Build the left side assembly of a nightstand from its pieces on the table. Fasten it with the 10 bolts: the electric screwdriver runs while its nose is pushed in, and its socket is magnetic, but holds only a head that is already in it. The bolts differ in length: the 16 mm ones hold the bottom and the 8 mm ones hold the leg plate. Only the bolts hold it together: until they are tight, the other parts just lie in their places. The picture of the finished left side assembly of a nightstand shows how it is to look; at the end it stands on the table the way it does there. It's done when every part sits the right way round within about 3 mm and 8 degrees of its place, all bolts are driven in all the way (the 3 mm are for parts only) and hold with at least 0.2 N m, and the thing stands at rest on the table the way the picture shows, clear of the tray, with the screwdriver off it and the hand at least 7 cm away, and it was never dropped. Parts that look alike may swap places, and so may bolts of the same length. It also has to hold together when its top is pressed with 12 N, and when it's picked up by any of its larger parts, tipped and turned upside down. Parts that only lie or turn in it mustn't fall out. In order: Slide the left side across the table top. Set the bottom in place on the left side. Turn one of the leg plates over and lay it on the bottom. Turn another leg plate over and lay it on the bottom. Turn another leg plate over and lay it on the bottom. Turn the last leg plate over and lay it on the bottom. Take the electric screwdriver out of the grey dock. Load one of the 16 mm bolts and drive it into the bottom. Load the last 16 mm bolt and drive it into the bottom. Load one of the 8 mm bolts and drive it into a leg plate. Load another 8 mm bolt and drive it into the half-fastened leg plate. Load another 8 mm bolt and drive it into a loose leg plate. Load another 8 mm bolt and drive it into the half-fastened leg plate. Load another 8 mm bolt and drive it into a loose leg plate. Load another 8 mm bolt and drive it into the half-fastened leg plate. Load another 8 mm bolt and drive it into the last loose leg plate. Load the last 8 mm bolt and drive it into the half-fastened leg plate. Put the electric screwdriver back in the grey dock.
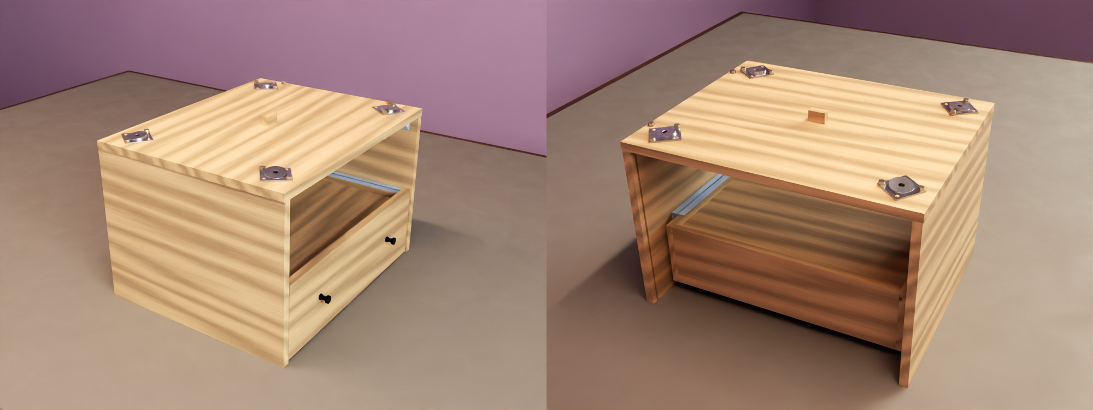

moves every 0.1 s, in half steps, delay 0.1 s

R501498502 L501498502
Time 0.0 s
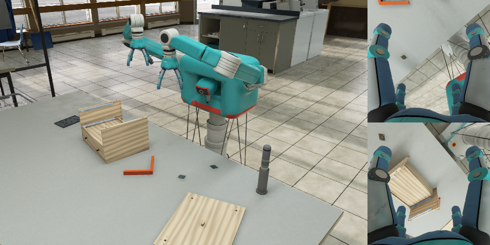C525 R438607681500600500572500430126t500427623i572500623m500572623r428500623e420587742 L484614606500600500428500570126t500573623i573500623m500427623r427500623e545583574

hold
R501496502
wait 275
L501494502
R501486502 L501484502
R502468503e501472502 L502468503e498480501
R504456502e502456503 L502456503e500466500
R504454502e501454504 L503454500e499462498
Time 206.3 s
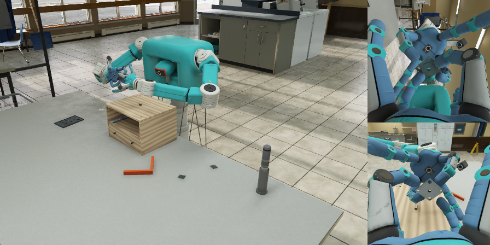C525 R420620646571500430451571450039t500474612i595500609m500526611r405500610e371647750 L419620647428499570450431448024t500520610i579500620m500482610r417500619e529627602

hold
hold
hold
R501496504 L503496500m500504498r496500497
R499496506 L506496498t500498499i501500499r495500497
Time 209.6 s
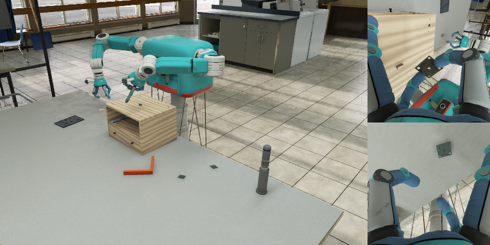C525 R368680733507599492580499560039t500474612i595500609m500526611r405500610e361604806 L433627628448569550416449481024t500520611i586500616m500482611r410500614e533590599

R492552523513528510500 L505500494488500487500
R495536514508516507500 L505502494488500487500
R498518507 L504502492488500487500
R501506504501502502500 L506500491488500487500
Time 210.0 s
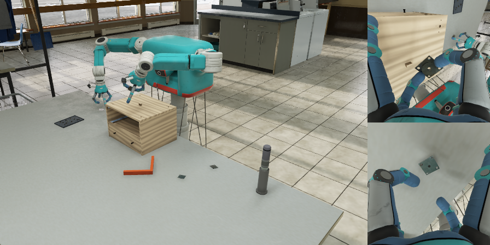C525 R366691737500600500589500545039t500474612i595500609m500526611r405500610e361610804 L434628626455578543411457486024t500520611i586500616m500482611r410500614e531587600

R501498502 L507500492488500487500e485476506
L505502494488498487500
L505502494489494486500
L505500494494490485500
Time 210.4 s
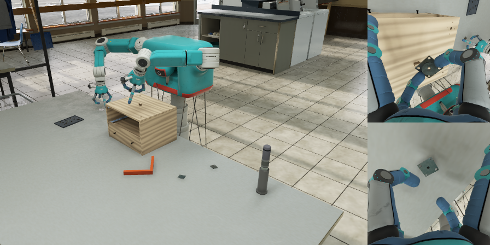C525 R366691737500600500590500544039t500474612i595500609m500526611r405500610e360611804 L435629623463586536407465488024t500520611i586500616m500482611r410500614e528582601

L505500494495488484500
L504500492494486485500
L505500494495484486500
L505500494496482485500
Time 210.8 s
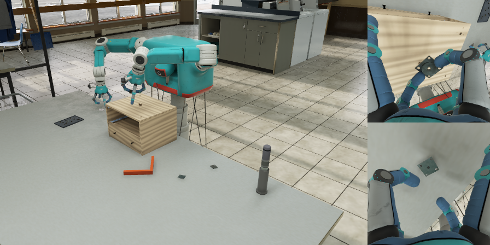C525 R366691737500600500590500544039t500474612i595500609m500526611r405500610e360611804 L436630622470591529405475480024t500520611i586500616m500482611r410500614e525579602

L504500495496484485500
L504502495495484486500
L504500495492484486500
L504500495492482486500
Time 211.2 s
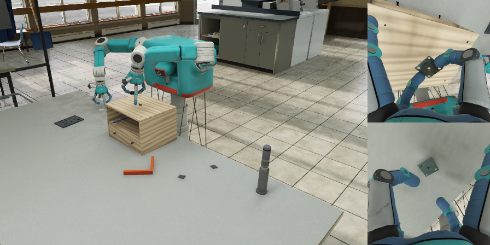C525 R366691737500600500590500544039t500474612i595500609m500526611r405500610e360611804 L437631620477595522406484469024t500520611i586500616m500482611r410500614e522577603

L504500495495482486500
L505502494495484486500
L505502494493484488500
L504500495492482489500
